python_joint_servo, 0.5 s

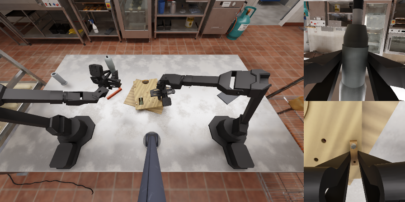R joints 63 25 89 0 66 53, 267 -64 809, 0 0 -100, 18 -98 0, 8. L joints 68 -15 139 -104 58 -54, 342 215 1000, 97 -20 -13, 21 98 0, 29. Head 0 60. Camera -93 0 1412, 50 0 -87, 0 -100 0
right.servo_j([1.100, 0.436, 1.552, -0.001, 1.148, 0.919])
right.gripper.move(0.008)
left.servo_j([1.193, -0.260, 2.423, -1.808, 1.018, -0.949])
left.gripper.move(0.029)
head.move(0.001, 1.046)

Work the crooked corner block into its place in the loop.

right.gripper.move(0.000)
left.gripper.move(0.019)
